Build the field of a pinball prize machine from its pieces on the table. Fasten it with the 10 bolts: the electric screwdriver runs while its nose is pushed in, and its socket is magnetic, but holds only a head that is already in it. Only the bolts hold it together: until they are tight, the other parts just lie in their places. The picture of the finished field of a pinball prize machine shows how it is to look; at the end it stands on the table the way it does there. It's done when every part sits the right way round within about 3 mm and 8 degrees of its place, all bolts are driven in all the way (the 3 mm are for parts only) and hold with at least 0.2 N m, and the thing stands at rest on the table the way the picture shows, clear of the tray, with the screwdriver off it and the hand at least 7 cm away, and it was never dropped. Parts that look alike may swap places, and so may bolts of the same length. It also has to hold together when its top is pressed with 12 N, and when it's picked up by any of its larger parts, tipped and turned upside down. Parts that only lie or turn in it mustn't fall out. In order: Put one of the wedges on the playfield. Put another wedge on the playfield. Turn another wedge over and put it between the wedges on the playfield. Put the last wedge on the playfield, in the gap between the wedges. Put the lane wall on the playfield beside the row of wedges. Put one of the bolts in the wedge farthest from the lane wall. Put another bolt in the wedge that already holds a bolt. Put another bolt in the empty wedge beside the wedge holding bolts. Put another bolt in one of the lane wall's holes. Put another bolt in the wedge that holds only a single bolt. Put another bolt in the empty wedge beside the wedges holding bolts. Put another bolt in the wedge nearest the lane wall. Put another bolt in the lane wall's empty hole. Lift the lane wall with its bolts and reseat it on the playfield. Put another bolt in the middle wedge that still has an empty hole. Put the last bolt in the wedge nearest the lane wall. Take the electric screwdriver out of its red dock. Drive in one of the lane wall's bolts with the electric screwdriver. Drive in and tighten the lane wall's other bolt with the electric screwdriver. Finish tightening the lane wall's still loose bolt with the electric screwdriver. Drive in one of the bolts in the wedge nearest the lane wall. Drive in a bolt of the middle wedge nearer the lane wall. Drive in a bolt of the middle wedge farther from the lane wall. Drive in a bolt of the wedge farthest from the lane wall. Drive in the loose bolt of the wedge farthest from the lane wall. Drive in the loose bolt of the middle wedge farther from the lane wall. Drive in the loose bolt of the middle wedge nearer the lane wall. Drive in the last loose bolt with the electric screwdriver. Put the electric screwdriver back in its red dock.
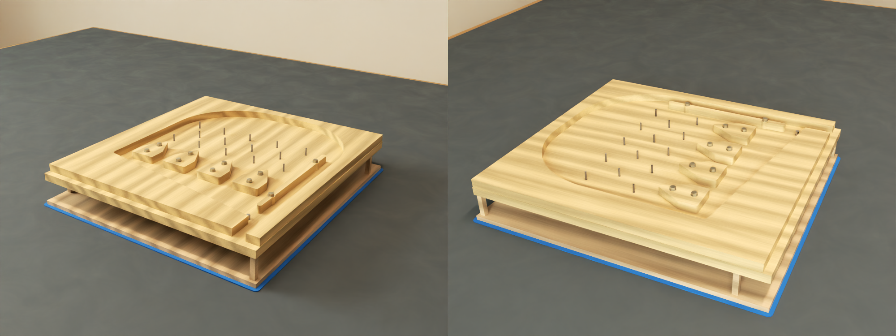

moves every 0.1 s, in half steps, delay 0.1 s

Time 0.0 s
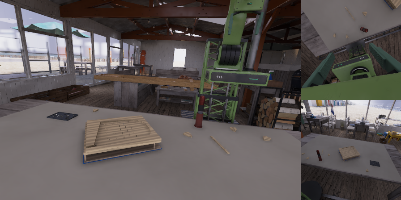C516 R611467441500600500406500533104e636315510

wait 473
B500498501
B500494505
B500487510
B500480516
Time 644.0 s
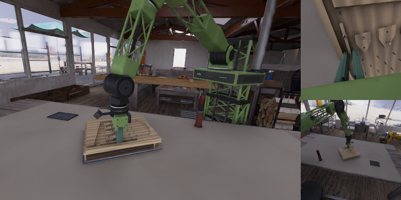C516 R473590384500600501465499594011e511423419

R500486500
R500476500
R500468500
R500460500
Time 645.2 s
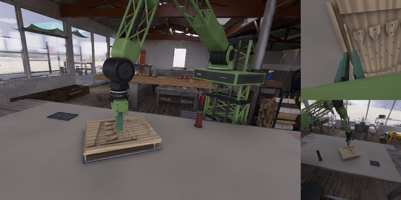C516 R473576384500600501465499594011e514411423

B500500499
B500500489
B500500471
B500500456
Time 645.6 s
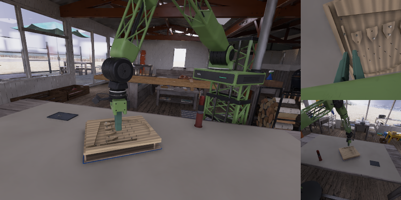C516 R470576387500600501467499594011e513411424

B500500450
B500500457
B500500474
hold
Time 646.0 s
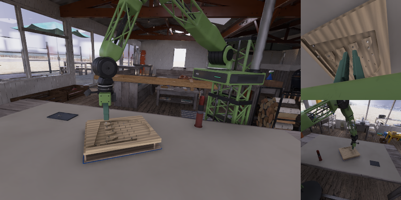C516 R452576412501600500479500598011e500412442

hold
hold
hold
hold
hold
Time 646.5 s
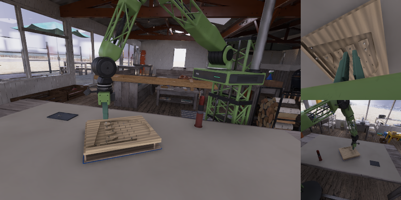C516 R451576412501600501480499598011e498411444

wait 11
R499500502500500500504
R492498505498504499500
R483496511496510495496
R474496519493514493500
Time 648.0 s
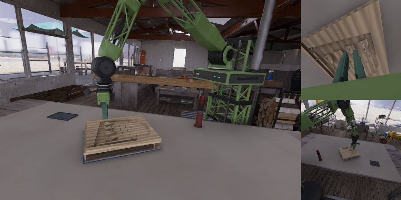C516 R450575413501600500482500598015e498412445

R466498523489520491500
R457500529489524488500
R450500537488528485500
R446502539485530486500
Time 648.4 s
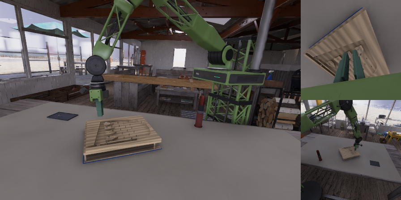C516 R442575419509599492497508600012e492414453

R444502538485530486500
R446504536485530486500
R446506536485530486500
R444504538485530486500
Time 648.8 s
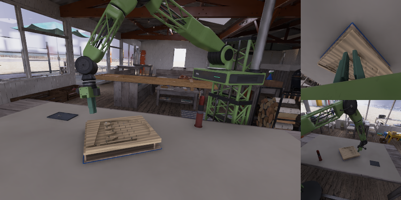C516 R431576427516597479521517596012e483419465

R444504538485530486500
R444508538484532485500
R444506538484532485500
R444508538485530486500
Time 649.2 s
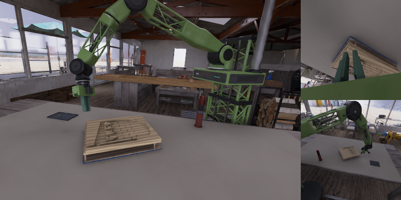C516 R419577435520592465545523586012e475426478

R444508538485530486500
R443506537485532486500
R443508540485532486500
R443508537485530486500
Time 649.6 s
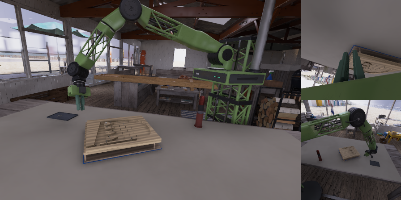C516 R407578443520585451565525571012e468435490

R444508538485530486500
R444508538485530486500
R444508538485530486500
R442510538485532486500
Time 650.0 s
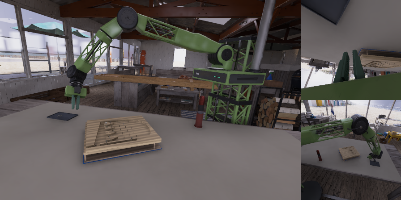C516 R395580451517577439582524552012e463445502

R443510537485532486500
R443508537485532486500
R443510537485530486500
R443510540484530487500
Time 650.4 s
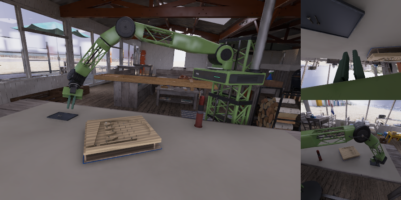C516 R383582459510569428594518530012e459456512

R443512540484532487500
R442512538485532486500
R443514537485530486500
R447516535487528487500
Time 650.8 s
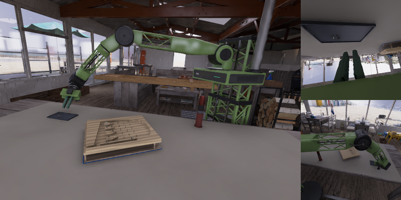C516 R370584467500560420599510507012e457467521

R453514532488526490500
R462512525489522491500
R471514522493516493500
R483508511495510497500
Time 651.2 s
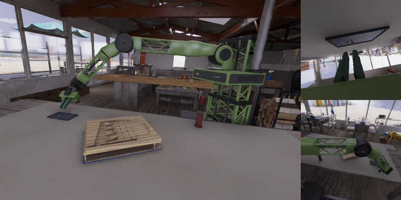C516 R361587474490554417599501489012e456477527

R494502501
hold
hold
hold
hold
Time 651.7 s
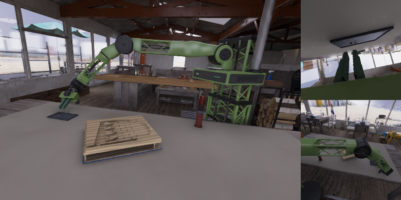C516 R360588475488553416599500486012e456479529

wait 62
R500500500503498499512
R501500498504496500500
R502502494509494501500
R503502492513490501500
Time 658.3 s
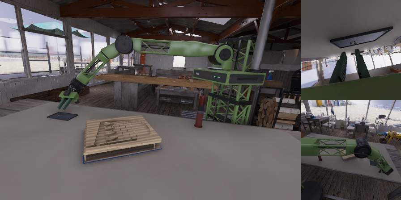C516 R360588474490555417599501488024e456479528

R505502489516486501500
R505502489521482501500
R504504486525480502500
R505502484525478502500
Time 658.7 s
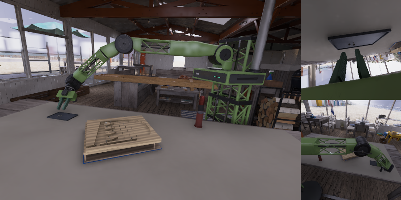C516 R361589472498565424600503499024e456479525

R506504483525478502500
R505506484526478500500
R504504486526480500500
R504504486525482502500
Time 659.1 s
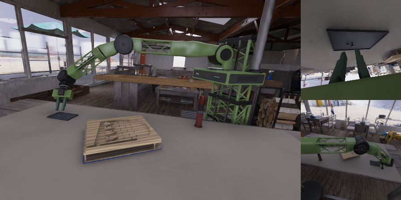C516 R362589469508578438599502516024e456480517

R505500489519484503500
R504500491515486503500
R502502494512490500500
R499502497507494500500
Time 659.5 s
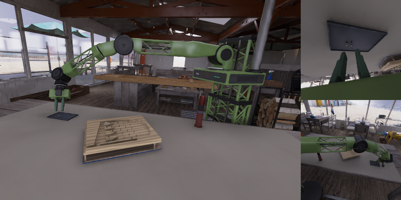C516 R363590466513586450596501527024e457482511

R500500500
hold
hold
hold
hold
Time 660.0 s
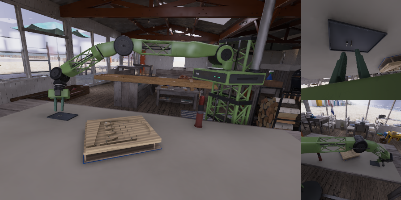C516 R363590466514587452596500529024e457483509

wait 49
R501502498500502500486
R503506495
R507512490500504500500
R509520487500506500500
R509522487500506500500
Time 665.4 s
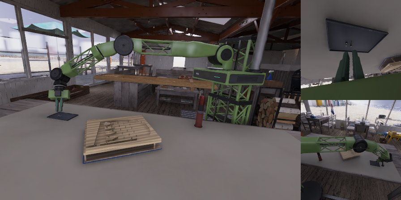C516 R363591465513587452596500527010e457482509

R507520490500506500500
R502516494
R502512497
R501512498
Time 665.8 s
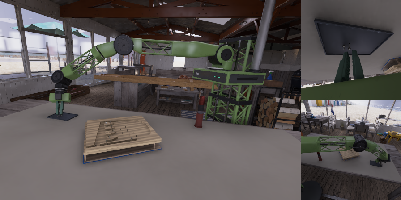C516 R365595463511587451597500523010e457482507

R500508500
R500508500500500500490
hold
R500502500
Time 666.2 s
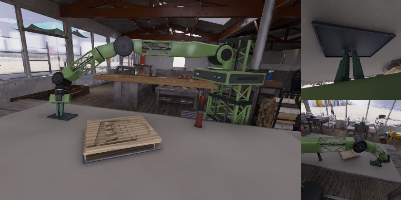C516 R365597463511587451597500523010e457484507

hold
hold
hold
hold
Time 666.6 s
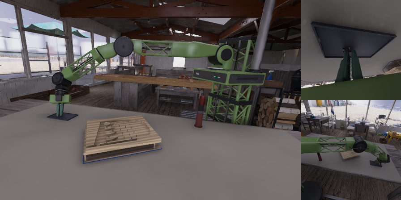C516 R365598463511587451597500523006e457484507

hold
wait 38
R500498500
R500492500
R500482500
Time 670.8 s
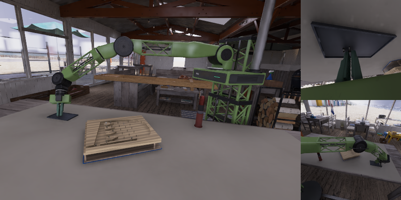C516 R365597463511587451597500523006e457484507

R501474498500498500500
R506470499500494500500
R511472498500488500500
R517478496500482500500
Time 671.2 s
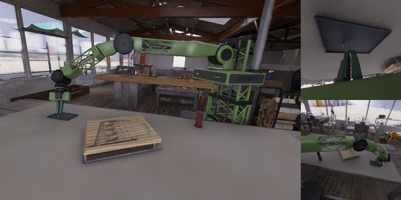C516 R365593463512587452597501525006e457480507

R522488495503476499500
R525500497501474498500
R525512497500474500500
R523522498500476500500
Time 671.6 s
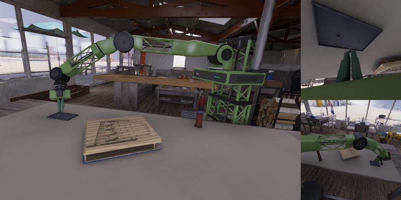C516 R370590462519587455592500540006e457478505

R518522498500480500500
R513520499500486500500
hold
hold
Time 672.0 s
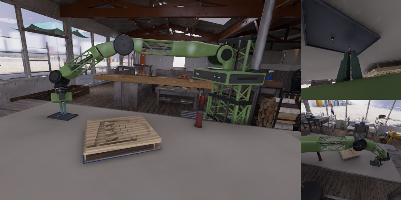C516 R374594462526587458585501553006e457483504

hold
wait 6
R500502500
R500504500
R500506500
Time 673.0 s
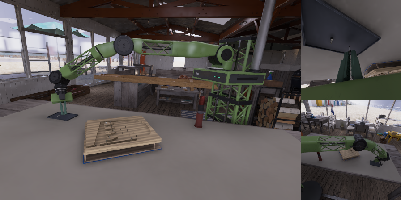C516 R374594461526587458585501553006e457483504

R500506500
R500508500
R500510500
R500510500
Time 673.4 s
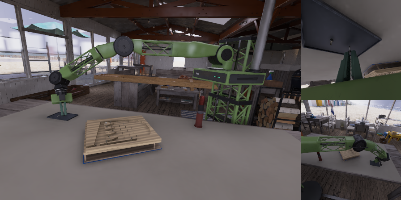C516 R374596461526587458585501553006e457484504

R500508500
hold
R500502500
hold
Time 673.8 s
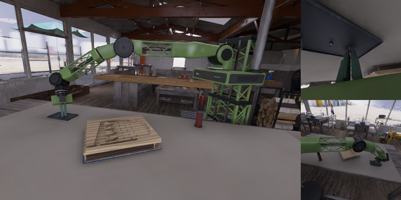C516 R374597461526587458585501553006e457486504

hold
hold
R500500500498500499514
R500500500498500499506
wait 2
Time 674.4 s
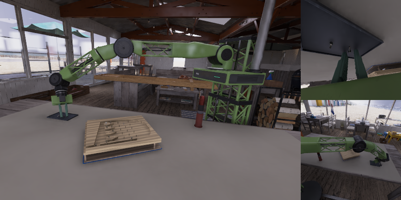C516 R374597461526587458585500553020e457486504

hold
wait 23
R500496500
R500488500
R499478502
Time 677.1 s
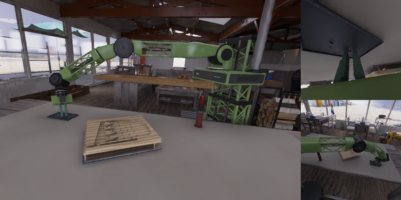C516 R374597461526587458585500553012e457486504

R498472503498504499500
R494472506494508498500
R492474509489514498500
R487478513488518497500
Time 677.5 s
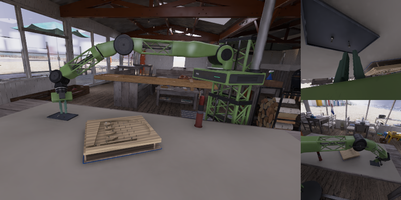C516 R373592462525586455586501551012e457481505

R483486515483524496500
R482494517479528496500
R480498520477530495500
R477498521477530495500
